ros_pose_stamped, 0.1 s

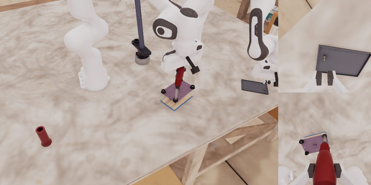R 468 -66 1033, 0 0 -100, 0 -100 0, 37. L 596 490 821, 0 0 -100, -58 -81 0, 11. Camera 1107 -635 1705, -63 34 -70, 48 88 0
right_pose: {position: {x: 0.4684, y: -0.0664, z: 1.0326}, orientation: {x: -1.000, y: -0.001, z: -0.002, w: 0.001}}
right_gripper: {position: 0.0371}
left_pose: {position: {x: 0.5959, y: 0.4898, z: 0.8214}, orientation: {x: -0.952, y: 0.306, z: -0.001, w: 0.000}}
left_gripper: {position: 0.0111}

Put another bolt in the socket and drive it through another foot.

right_pose: {position: {x: 0.4673, y: -0.0667, z: 1.0284}, orientation: {x: -1.000, y: 0.000, z: -0.002, w: 0.002}}
right_gripper: {position: 0.0272}
